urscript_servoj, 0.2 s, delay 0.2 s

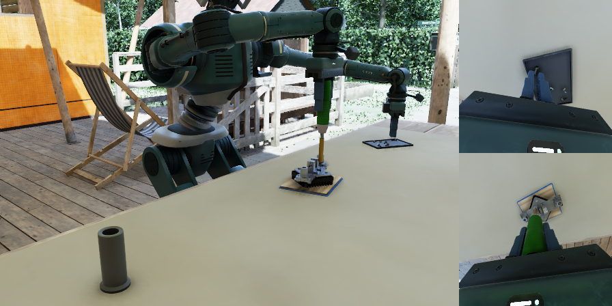R joints 102 21 -90 90 -79 94 70, 462 -47 210, 0 -1 -100, 0 -100 1, 31. L joints 51 74 -57 78 -99 84 32, 432 533 33, -1 0 -100, 51 -86 0, 7. Torso joints 316. Base. Camera 1005 -1003 379, -65 71 -26, 74 67 -1
servoj([1.7821, 0.3623, -1.5743, 1.5782, -1.3790, 1.6438, 1.2190]) # right
rq_move(183) # right
servoj([0.8974, 1.2915, -0.9939, 1.3662, -1.7221, 1.4641, 0.5652]) # left
rq_move(238) # left
set_torso([0.316])
set_base([0.000, 0.000, 0.0000])

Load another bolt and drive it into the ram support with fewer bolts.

servoj([1.7784, 0.3632, -1.5771, 1.5790, -1.3835, 1.6397, 1.2185]) # right
rq_move(255) # right
servoj([0.8821, 1.2842, -0.9995, 1.3557, -1.7247, 1.4408, 0.5617]) # left
rq_move(235) # left
set_base([0.000, 0.000, 0.0001])
